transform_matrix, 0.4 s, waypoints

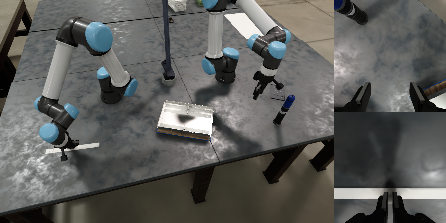R 439 -669 31, -35 3 -94, -8 -100 0, 7. L 481 384 230, 0 -1 -100, 57 -82 1, 60. Camera 1227 -321 1076, -65 16 -74, 24 97 0
right matrix: 0.932 -0.084 -0.352 0.439 -0.077 -0.996 0.032 -0.669 -0.354 -0.003 -0.935 0.031; gripper: 0.007
left matrix: 0.824 0.566 0.002 0.481 0.566 -0.824 -0.006 0.384 -0.001 0.006 -1.000 0.230; gripper: 0.060

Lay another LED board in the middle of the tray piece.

right matrix: 0.938 -0.053 -0.342 0.439 -0.044 -0.998 0.032 -0.662 -0.343 -0.015 -0.939 0.095; gripper: 0.000
left matrix: 0.824 0.566 0.003 0.481 0.566 -0.824 -0.006 0.384 -0.001 0.006 -1.000 0.230
